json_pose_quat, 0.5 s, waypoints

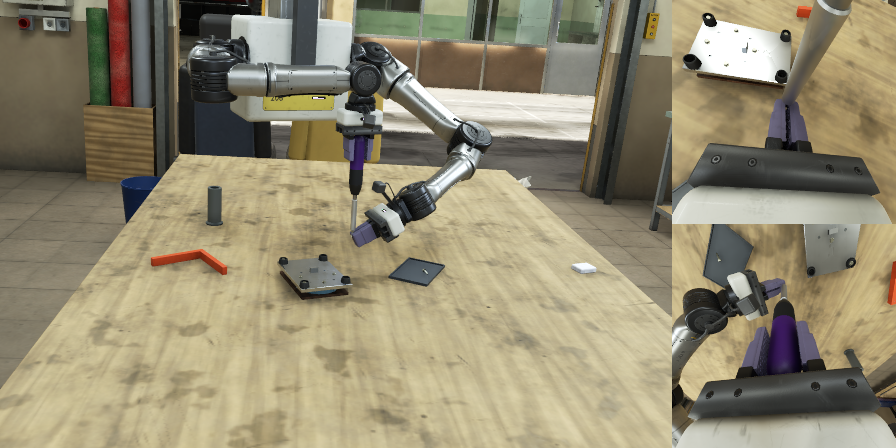R 478 5 283, 0 1 -100, -4 -100 -1, 32. L 479 22 77, -3 -88 -48, -100 4 0, 3. Base. Camera 1943 -690 633, -87 39 -31, 39 92 6
{"right": {"position": [0.478, 0.005, 0.283], "rotation": [0.005, -1.000, 0.020, -0.002], "gripper": 0.032}, "left": {"position": [0.479, 0.022, 0.077], "rotation": [0.369, 0.598, -0.618, 0.353], "gripper": 0.003}, "base": [0.000, 0.000, 0.000]}

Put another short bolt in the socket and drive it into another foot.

{"right": {"position": [0.481, 0.003, 0.283], "rotation": [0.003, -1.000, 0.029, 0.000], "gripper": 0.000}, "left": {"position": [0.479, 0.022, 0.078], "rotation": [0.370, 0.597, -0.618, 0.354], "gripper": 0.000}}
